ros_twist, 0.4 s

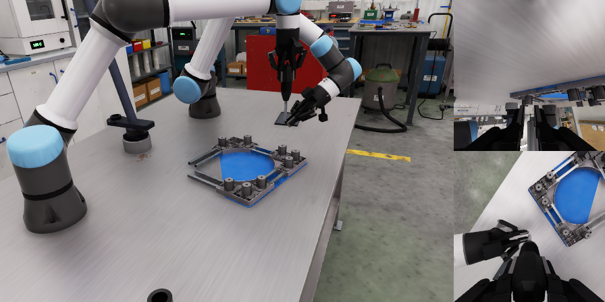R 492 228 1012, 1 1 -100, -79 -61 -1, 34. L 513 245 844, -62 -53 -58, 65 -76 1, 15. Camera 791 -895 1283, -39 81 -43, 91 41 -4

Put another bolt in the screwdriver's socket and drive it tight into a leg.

right_twist: {linear: {x: -0.078, y: -0.102, z: 0.051}, angular: {x: 0.00, y: 0.00, z: 0.15}}
right_gripper: {position: 0.025}
left_twist: {linear: {x: 0.029, y: 0.091, z: 0.031}, angular: {x: 0.36, y: 0.05, z: 0.16}}
left_gripper: {position: 0.018}
